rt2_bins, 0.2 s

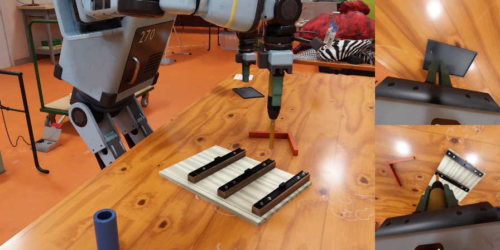R 576 -251 201, 1 1 -100, 37 -93 0, 32. L 313 447 55, 2 -2 -100, 63 -78 3, 7. Base. Camera 731 -1110 471, -38 85 -37, 91 41 -2

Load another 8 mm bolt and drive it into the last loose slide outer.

0 128 128 128 128 128 128 255 122 136 116 132 130 142 235 128 128 128
